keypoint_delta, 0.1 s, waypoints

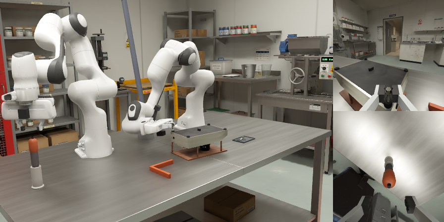R -534 290 1235, 0 100 0, 100 0 -7, 55. L 11 392 1620, 88 -11 -45, -46 -1 -89, 11. Camera 1297, -1 19 98, 100 3 0

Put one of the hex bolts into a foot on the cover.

R500500500500499499500499501 L500504500504501509495501491
